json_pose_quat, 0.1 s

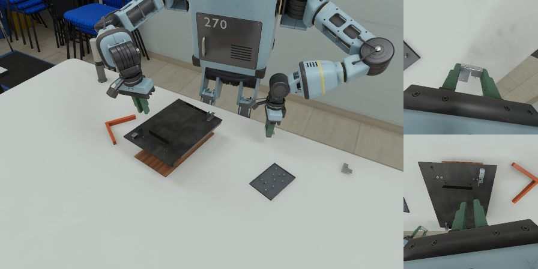R 520 -171 214, -12 12 -99, -6 -99 -11, 14. L 287 247 57, 1 -1 -100, -96 -27 -1, 42. Base. Camera 1220 262 826, -71 -22 -67, -32 95 3
{"right": {"position": [0.520, -0.171, 0.214], "rotation": [0.056, -0.996, 0.029, 0.062], "gripper": 0.014}, "left": {"position": [0.287, 0.247, 0.057], "rotation": [0.001, -0.797, 0.604, -0.006], "gripper": 0.042}, "base": [0.000, 0.000, 0.000]}

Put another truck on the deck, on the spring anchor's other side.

{"right": {"position": [0.508, -0.149, 0.231], "rotation": [0.133, -0.977, -0.103, 0.131]}, "left": {"position": [0.292, 0.230, 0.091], "rotation": [0.009, -0.746, 0.666, -0.019], "gripper": 0.032}}
